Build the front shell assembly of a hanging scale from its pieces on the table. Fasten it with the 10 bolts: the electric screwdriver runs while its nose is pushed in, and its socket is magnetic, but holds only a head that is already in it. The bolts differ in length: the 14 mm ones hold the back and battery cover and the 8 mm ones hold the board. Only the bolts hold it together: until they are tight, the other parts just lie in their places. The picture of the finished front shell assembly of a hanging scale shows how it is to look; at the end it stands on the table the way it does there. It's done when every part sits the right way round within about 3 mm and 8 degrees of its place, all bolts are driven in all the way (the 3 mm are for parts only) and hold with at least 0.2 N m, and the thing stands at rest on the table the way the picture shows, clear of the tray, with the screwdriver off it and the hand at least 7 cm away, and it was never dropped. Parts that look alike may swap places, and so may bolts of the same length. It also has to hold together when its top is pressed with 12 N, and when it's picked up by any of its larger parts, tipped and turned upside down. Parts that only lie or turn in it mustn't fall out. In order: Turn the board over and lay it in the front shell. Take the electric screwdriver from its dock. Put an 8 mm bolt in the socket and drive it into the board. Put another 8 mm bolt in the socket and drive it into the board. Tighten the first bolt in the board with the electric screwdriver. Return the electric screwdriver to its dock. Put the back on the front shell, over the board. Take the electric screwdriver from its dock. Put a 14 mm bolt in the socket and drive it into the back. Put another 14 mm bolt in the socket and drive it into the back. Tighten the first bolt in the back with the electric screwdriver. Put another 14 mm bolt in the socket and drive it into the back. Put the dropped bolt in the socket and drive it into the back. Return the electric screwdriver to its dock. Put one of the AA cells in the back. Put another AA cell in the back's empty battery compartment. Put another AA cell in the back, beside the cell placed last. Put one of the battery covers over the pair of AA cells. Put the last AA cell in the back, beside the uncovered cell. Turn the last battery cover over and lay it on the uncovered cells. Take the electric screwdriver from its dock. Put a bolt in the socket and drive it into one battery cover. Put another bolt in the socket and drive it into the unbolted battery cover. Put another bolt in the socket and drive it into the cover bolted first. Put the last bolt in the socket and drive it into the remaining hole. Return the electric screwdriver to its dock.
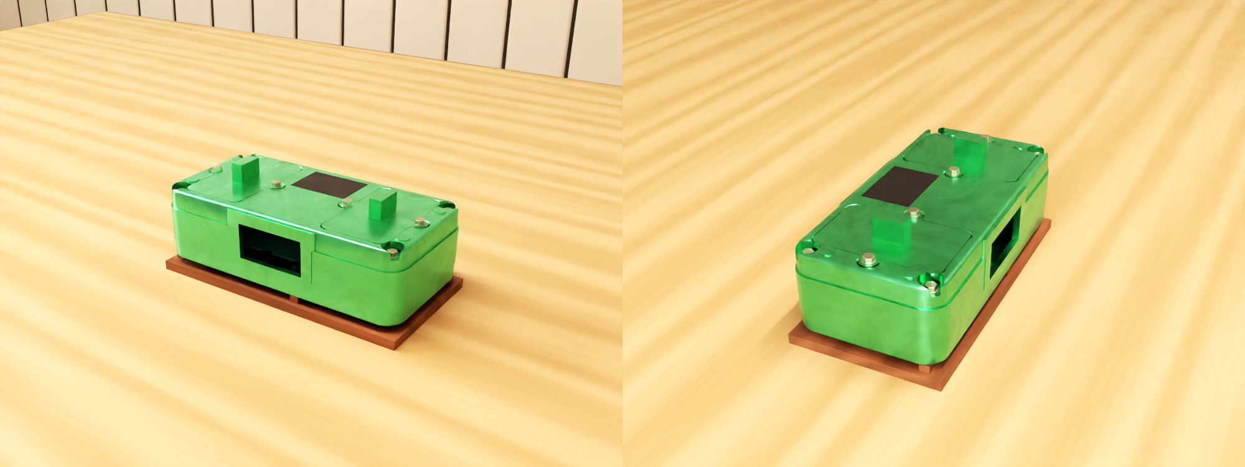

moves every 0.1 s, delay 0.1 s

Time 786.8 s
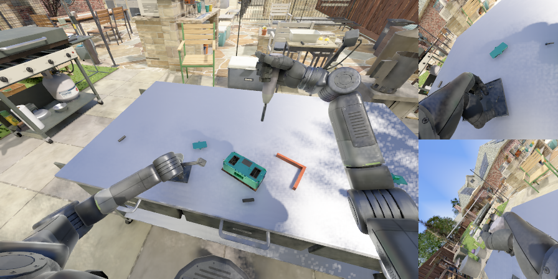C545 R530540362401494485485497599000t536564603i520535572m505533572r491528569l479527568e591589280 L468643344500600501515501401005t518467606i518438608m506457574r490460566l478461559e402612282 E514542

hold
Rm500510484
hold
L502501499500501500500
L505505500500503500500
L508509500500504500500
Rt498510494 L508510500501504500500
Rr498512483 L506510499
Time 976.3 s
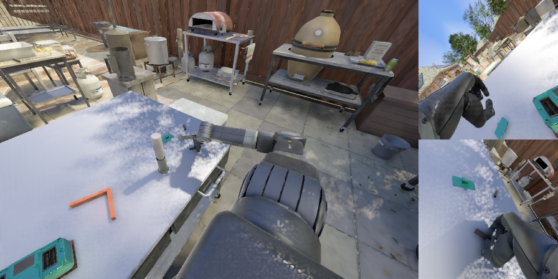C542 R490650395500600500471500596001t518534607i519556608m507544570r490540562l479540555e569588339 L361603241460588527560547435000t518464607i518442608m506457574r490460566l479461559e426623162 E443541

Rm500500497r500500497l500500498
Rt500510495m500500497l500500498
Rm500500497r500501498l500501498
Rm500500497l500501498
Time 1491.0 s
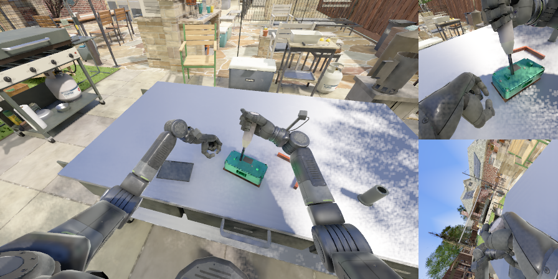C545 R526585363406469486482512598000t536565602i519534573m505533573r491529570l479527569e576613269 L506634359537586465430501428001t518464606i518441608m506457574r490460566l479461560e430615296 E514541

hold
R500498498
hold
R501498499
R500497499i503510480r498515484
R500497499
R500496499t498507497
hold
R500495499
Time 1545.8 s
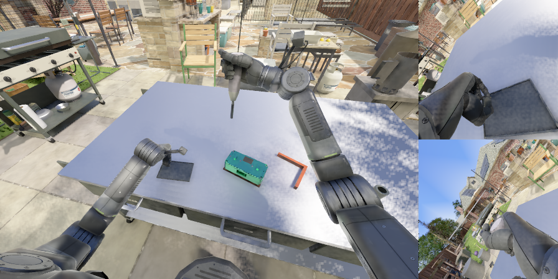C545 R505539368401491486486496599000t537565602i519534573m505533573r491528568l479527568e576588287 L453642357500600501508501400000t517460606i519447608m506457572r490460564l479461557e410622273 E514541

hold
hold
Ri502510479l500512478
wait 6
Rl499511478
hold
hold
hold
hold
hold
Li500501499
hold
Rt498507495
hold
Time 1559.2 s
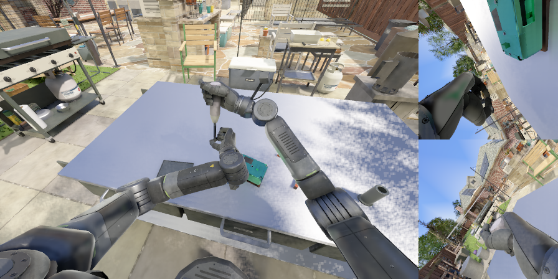C545 R489559364401491486486496599000t537565602i519534573m505533573r491528569l479527568e573597283 L504611361434530569426492433000t518460606i519447608m506456565r490458558l478459553e443612301 E514541

Rr498516485
L500499500
hold
Rl500512478
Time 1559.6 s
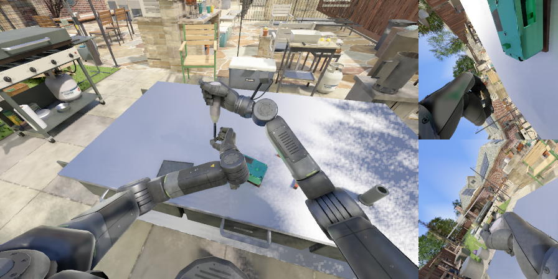C545 R489559364401491486486496599000t537565602i519534573m505533573r491528569l479527568e573597283 L504611362434530569426492433000t518460606i519447608m506456565r490458558l478459553e444612301 E514541

Rt498508495
L500498499
hold
Rr498516485
L500498499
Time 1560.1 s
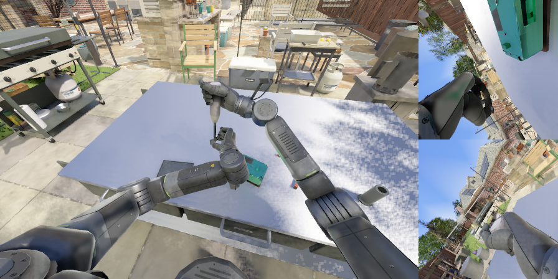C545 R489559364401491486486496599000t537565602i520534573m505533573r491528569l479528569e573597283 L504611362434530569426492433000t518460606i519447608m506456565r490458558l478459553e444612301 E514541

hold
hold
Rt497508495
hold
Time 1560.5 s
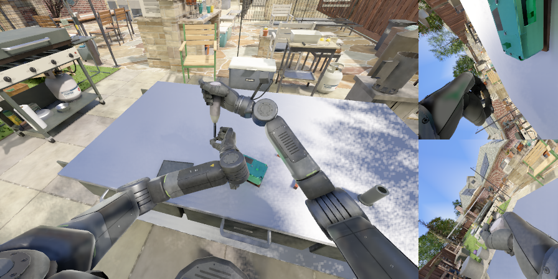C545 R489559364401491486486496599000t537565602i520534573m505533573r491528569l479528569e573597283 L504610362434530569426492433000t518460606i519447608m506456565r490458558l478459553e444612301 E514541

hold
Rl499511478
Lt500496498
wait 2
Rt496508495 L500500498
hold
L500501498
hold
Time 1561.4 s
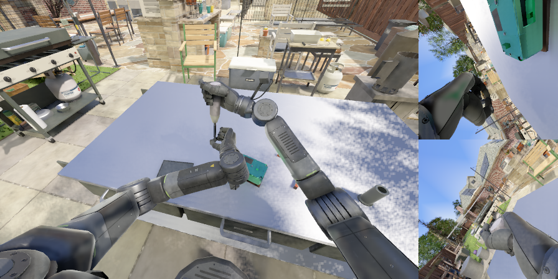C545 R489559364401491486486496599000t537565602i519534573m505533573r491528569l479527569e573597283 L504611361434530569426492433000t518460606i519447608m506456565r490458558l478459553e444612301 E514541

hold
hold
Li500503499
Rt497507496
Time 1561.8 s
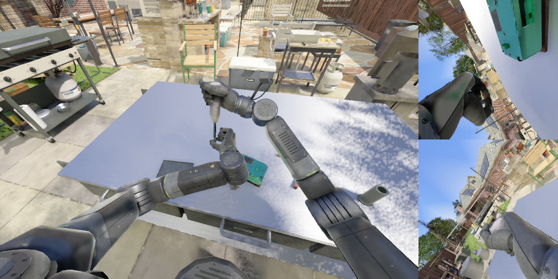C545 R489559364401491486486496599000t537565602i519534573m505533573r491528569l479527569e573597283 L504611361434530569426492433000t518460606i519447608m506456565r490458558l478459553e444612301 E514541

Rr499516485
hold
L500498499
hold
L500497499
Rr498515485 L500497499
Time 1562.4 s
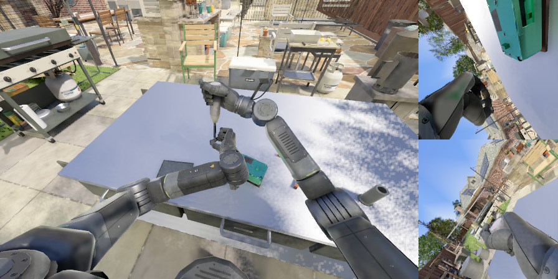C545 R489559364401491486486496599000t537565602i519534573m505533573r492528569l479527569e573597283 L504611361434530569426492433000t517460606i519447608m506456565r490458558l478459553e444612301 E514541

L500497499
L500497499
hold
Rr498515485
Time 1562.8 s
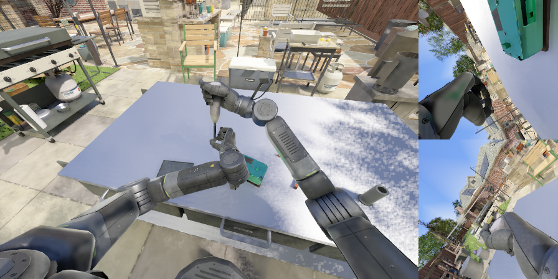C545 R489559364401491486486496599000t537565602i519534573m505533573r492528569l479527569e573597283 L504610362434530569426492433000t517460606i519447608m506456565r490458558l478459553e444612301 E514541

hold
hold
Rm500509482
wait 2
Rr497515485
L501499499
Rm500510483 L500500499i501503498
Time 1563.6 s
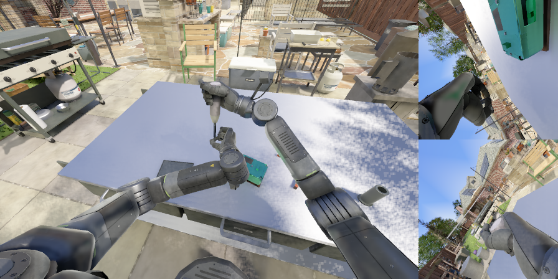C545 R489559364401491486486496599000t537565602i519534573m506533572r491528569l479527568e573597283 L504610361434530569426492433000t517460606i519447608m506456565r490458558l478459553e444612301 E514541

L500500499
L500500499
hold
hold
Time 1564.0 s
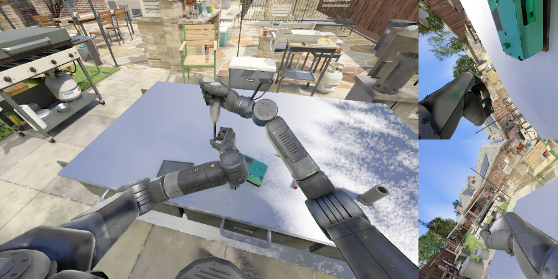C545 R489559364401491486486496599000t537565602i519534573m506533573r491528569l479527568e573598283 L504611362434530569426492433000t517460606i519447608m506456565r490458558l478459553e444612301 E514541

Rr498516485
hold
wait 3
Rr498516485 L499499499t501497499i500502499
Rt498507496 Lt500499500i500501500
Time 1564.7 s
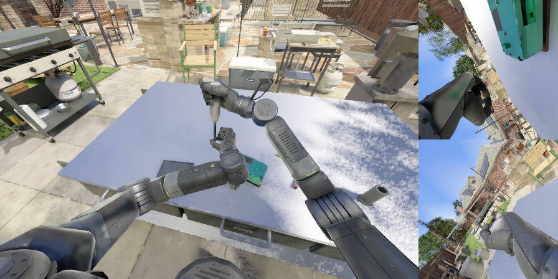C545 R489559364401491486486496599000t537565602i519534573m506533573r491528569l479527568e572598283 L504611362434530569426492433000t517460606i519447608m506456565r490458558l478459553e444612301 E514541

Lt500501500i500499500
Lt500502500
Lt500503500i500497500
L500498499t500503500i500497500
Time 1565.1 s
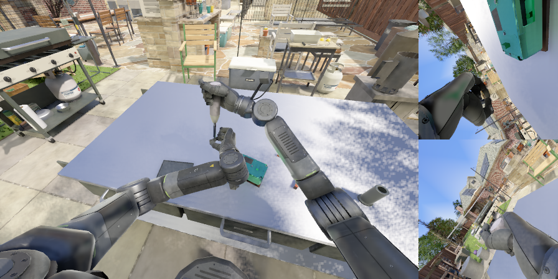C545 R489559364401490486486496599000t537565602i520534573m506533573r491528569l479527568e572598283 L504611362434530569426492433000t517460607i519447608m506456565r490458558l478459553e443612301 E514541

Lt500504500i499495500m500501503r500500502l500500502
Li499496500m500501505r500501504l500501504
Lm500500506r500500504
Rt497507495 Lm500500505r500500502
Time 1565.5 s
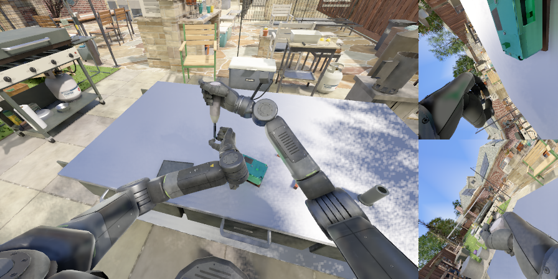C545 R489559364401491486486496599000t537565602i520534573m506533573r491528569l479527568e573597283 L503611362434530569426492433000t517464607i519442608m506456567r490458559l478459554e443612301 E514541

Lm500500502r500500502l500500502
Rr499516485 Lm500500502r500500502
Lr500500502
Ll500500501
Rt497507497 Lm500500501r500501501
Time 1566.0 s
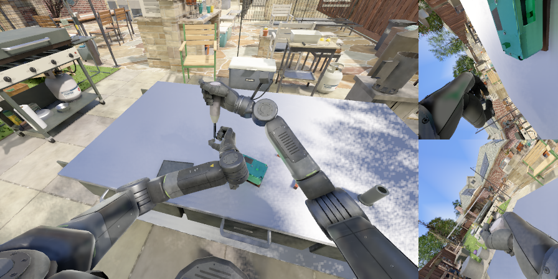C545 R489559364401491486486496599000t537566601i520534573m506533573r492528569l479527568e573597283 L503611362434530569426492433002t517466607i518440608m506457573r490458564l478460558e443612301 E514541

hold
Rm499510484r498515485 Lr500501501l501501501
Ri502510479
Lr500501501
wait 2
Rr498515485
Rt496508495
Rm500510484
hold
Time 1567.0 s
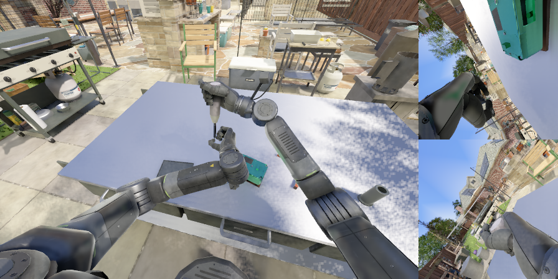C545 R489559364401491486486496599000t537565602i519534573m505533573r492528569l479527568e573597283 L504611362434530569426492433002t517466607i518440608m506457574r490460566l479461559e443612301 E514541

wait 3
Rr497515485
hold
hold
Rt497508495
hold
hold
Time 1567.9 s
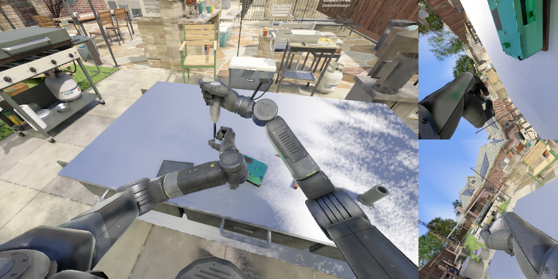C545 R489559364401491486486496599000t537565602i519534573m505533573r491528569l479527568e573597283 L503611362434530569426492433002t517466607i518440608m506457574r490460566l479461559e443612301 E514541

Rr498516485
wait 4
Rm500510483r498516485
hold
Ri503510480
hold
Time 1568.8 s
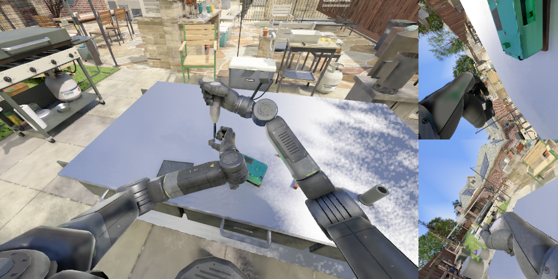C545 R489559364401491486486496599000t537565602i519534573m505533573r491528569l479527568e573597283 L503611362434530569426492433002t517466607i518440608m506457574r490460566l479461559e443612301 E514541

hold
L500499498
R500493499 L501501497
R499487500 L503503494
R497481502 L506499487500502500500
R495479505i502510480r499516485 L508493479500504500500
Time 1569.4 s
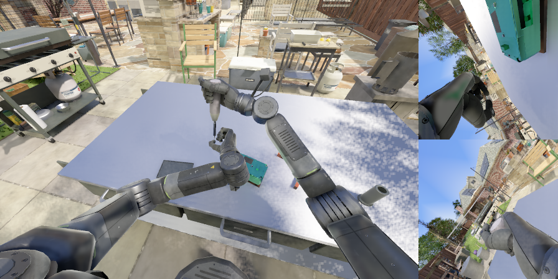C545 R489556364401491486486496599000t537565602i520534573m505533573r491528569l479527568e573596283 L504612360434530569426492433002t517466607i518440608m506457574r490460566l479461559e444612301 E514541

R495475509 L504490479500505499500
R500474509t498508494 L498491484500505499500
R518484500501501499500e514491501 L495495491
R537498488l499511477
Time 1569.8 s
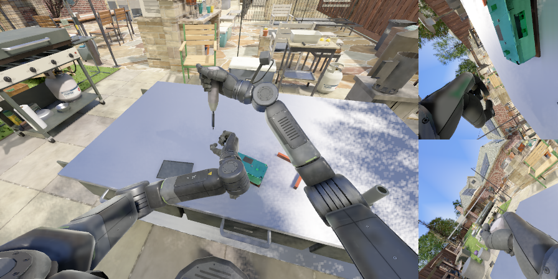C545 R488547368401491486486496599000t537565601i519534573m505533573r492528569l479527568e571590288 L505609353439531573422492438002t517466607i518440608m506457574r490460566l479461559e443613300 E514541

R551507481502502499500 L501499498
R553507479t497507496r498515485 L502498499
R551509478502501499500e534515473 L498499500499500499500t500499500i500501500
R548511477502501499500 L492500502497500497500
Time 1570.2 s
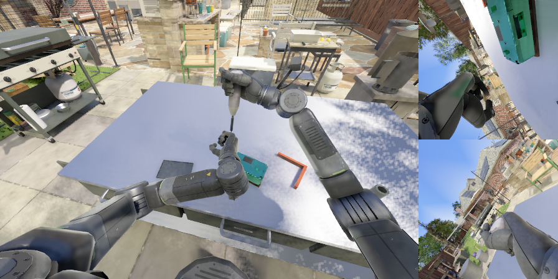C545 R507550361401491488489495599000t537566601i520534573m505533573r492528569l479527568e583594281 L505608353439531573422492438002t517466607i518440608m506457574r490460566l479461559e442614300 E514541

R547514476r497516485 L484501506492500494500
R547516475502501499500t497507496 L477502510488500491500e478497501
R547517475503501499500 L470502514484501488500
R546518475503501500500 L465504515482501486500
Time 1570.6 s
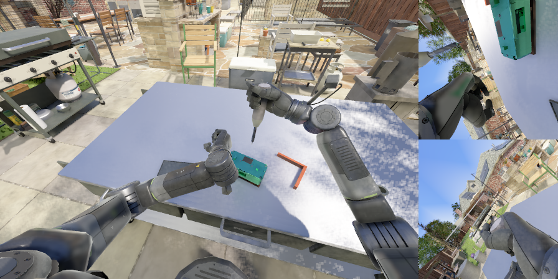C545 R524556353401492490491493599000t537566601i520534573m505533573r491528569l479527568e595601268 L500610356442542570421492439001t517465607i518441608m506457574r490460566l479461559e436613299 E514541

R543522473503501500500e517517462 L467505515479501484500
R537526471504502499500 L475506514478501483500
R518529473505503499500 L488506511478501483500
R498532476505503499500 L500507508478501483500
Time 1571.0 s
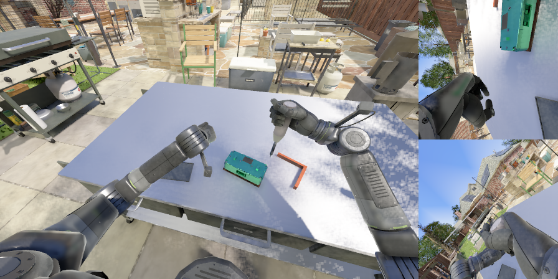C545 R543566342401492494495488599000t537566601i520534573m505533572r491528569l479527568e602608253 L488614362457574552418492443001t517465607i518441608m506457574r490460566l479461559e425612299 E514541

R486531483 L511507505478501482500
R485525490502501500500 L520507503478501483500
R491519495 L532507500478501483500
R497513498501500499500m500510484 L541508497479500483500
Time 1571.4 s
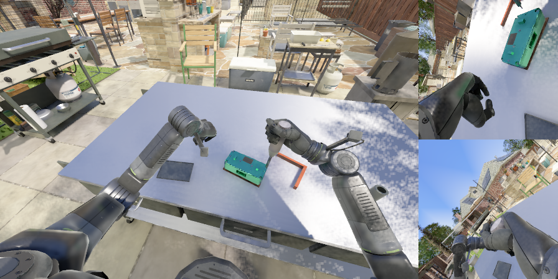C545 R539578336400492496498484599000t537565601i520534573m505533572r491528569l479527568e599617243 L494618363477594526416494446001t517465607i518441608m506457574r490460566l479461559e429611300 E514541

R501506499r498516486 L549507495480500484500
L552508494482501486500e533495508
L553506494484501487500e524488513
Rl500512478 L552506493486500488500e516484515
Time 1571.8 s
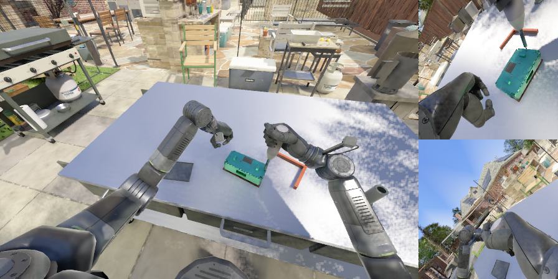C545 R538581336400492496498483599000t537566601i520534573m506533573r491528569l479527568e596618242 L514621361498600498415497448001t517465607i518441608m506457574r490460566l479461559e443610303 E514541

L548505493487500489500e513483514
L542505493489500491500e513485511
Rt496507496 L530504495492500493500
L519502496495500495500
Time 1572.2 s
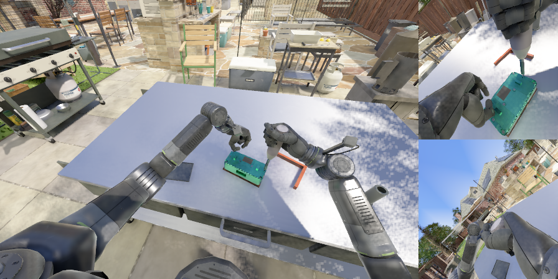C545 R538581336400492496497483599000t537566601i520534573m506533573r491528569l479528568e597618242 L534624357511598481414499449001t517465607i518441608m506457574r490460566l479461559e449604309 E514541

Rr498515485l499511478 L508500498
hold
hold
hold
hold
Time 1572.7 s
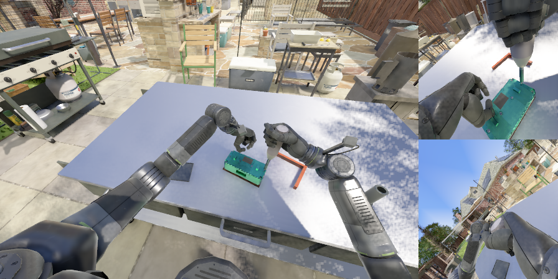C545 R538581336400492496497484599000t536565601i519534573m506533573r491528569l479527568e597618242 L537624357514596478414500449001t517465607i518441608m506457574r490460566l479461559e452603309 E514541

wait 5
Rt497507496
hold
hold
hold
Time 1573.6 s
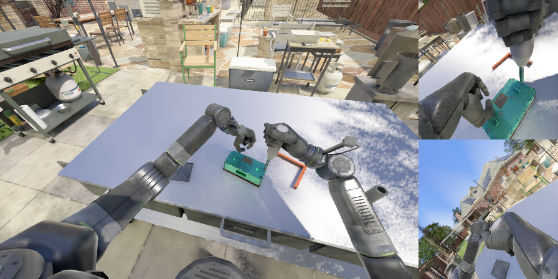C545 R538581336400492496497484599000t537565601i519534573m506533573r491528569l479527568e597618242 L537624357514597478414500449001t517465607i518441608m506457574r490460566l479461559e452603309 E514541

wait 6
Rr499516485
Rt498508496
hold
hold
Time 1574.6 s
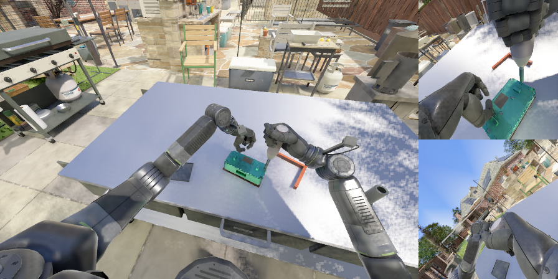C545 R538581336400492496497484599000t537565602i519534573m506533573r492528569l479527568e597618242 L537624357514597478414500449001t517465607i518441608m506457574r490460566l479461559e452603309 E514541

Rt497508495
hold
Rr498516485
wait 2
Rr497515485
hold
R498500500
R497501501
R497502500 L499499499
R497501499
R498501499
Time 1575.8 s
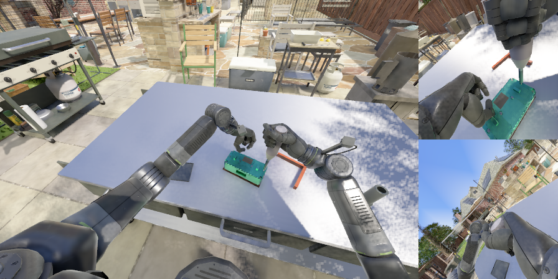C545 R538582336400492496497483599000t537565602i519534573m506533572r491528569l479527568e596619242 L537624357514597478414500449001t517465607i518441608m506457574r490460566l479461559e452603309 E514541

Rr498516486
R499501500
R499502499
R499502499
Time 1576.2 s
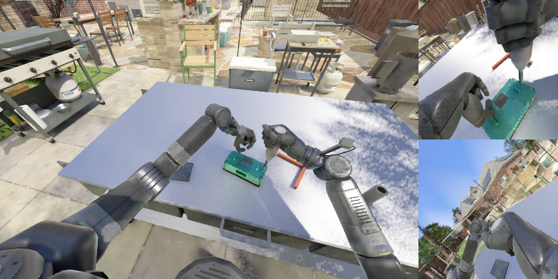C545 R538583336400492496497483599000t537565602i519534573m506533573r491528569l479527568e595619242 L537624357514597478414500449001t517465607i518441608m506457574r490460566l479461559e452603309 E514541

R499501499
R499500500
R499501499t496508495
R499501499
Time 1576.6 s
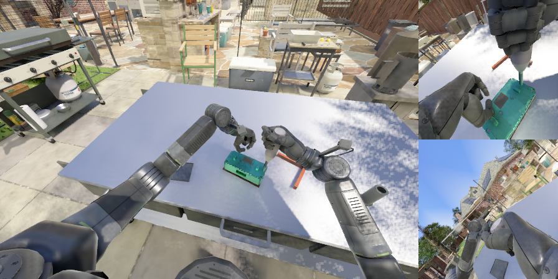C545 R538584336400492496497483599000t537565602i519534573m506533573r491528569l479527568e595620241 L537624357514597478414500449001t517465607i518441608m506457574r490460566l479461559e452603309 E514541

R499501499
R499498499
Rt497508495
hold
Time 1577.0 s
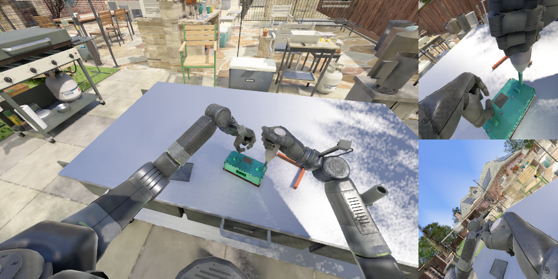C545 R538585336400493496497483599000t537565602i519534573m506533573r491528569l479527568e595620242 L537624357514597478414500449001t517465607i518441608m506457574r490460566l479461559e452603309 E514541

hold
hold
Rr498515485
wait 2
R499499500
hold
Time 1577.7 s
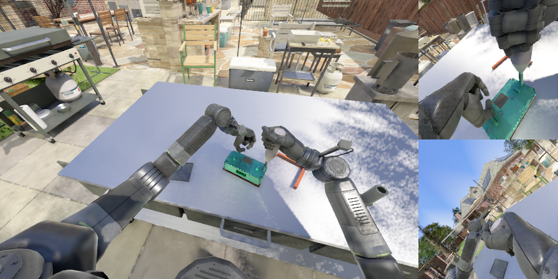C545 R538585336400492496497483599000t537565602i519534573m506533573r491528569l479527568e595620241 L537624357514597478414500449001t517465607i518441608m506457574r490460566l479461559e452603309 E514541

R499500500
hold
R498500499
Rm499510483
R499499499
R500498499
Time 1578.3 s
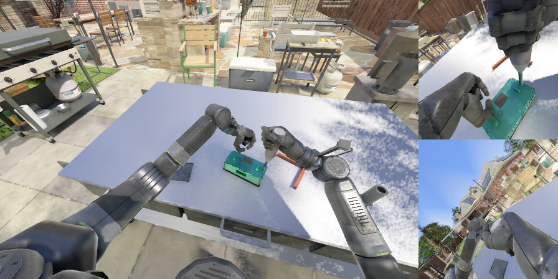C545 R537585336400493496497483599000t537565602i519534573m505533572r491528569l479527568e595620242 L537624357514597478414500449001t517465607i518441608m506457574r490460566l479461559e452603309 E514541

hold
R501498499
R500498499
Rl499511479
hold
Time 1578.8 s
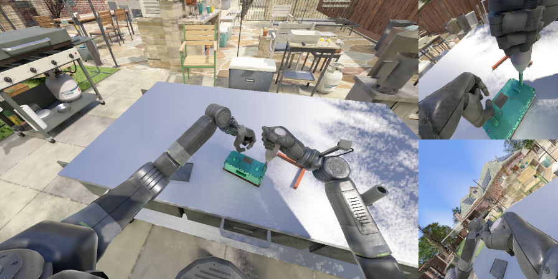C545 R538585336400492496497484599000t537565602i519534573m505533572r491528569l479527568e595620241 L537624357514597478414500449001t517465607i518441608m506457574r490460566l479461559e452603309 E514541

R499499500
Rt497507495
R498499499m500510484
hold
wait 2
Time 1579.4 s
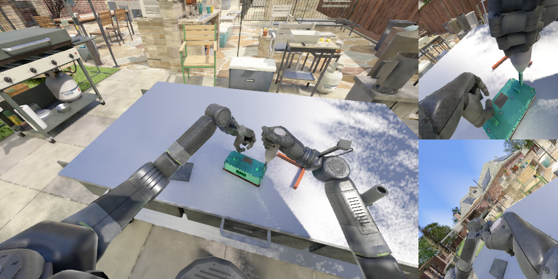C545 R538585336400493496497484599000t537566601i519534573m505533573r491528569l479527568e595620241 L537624357514597478414500449001t517465607i518441608m506457574r490460566l479461559e452603309 E514541

hold
hold
Re478512502
hold
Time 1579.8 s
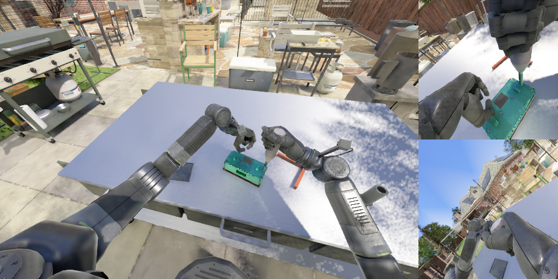C545 R538585336400493496497484599000t537566601i519534573m505533573r491528569l479527568e595620242 L537624357514597478414500449001t517465607i518441608m506457574r490460566l479461559e452603309 E514541

Rt497507497
hold
Rl500511478
Rt497507496
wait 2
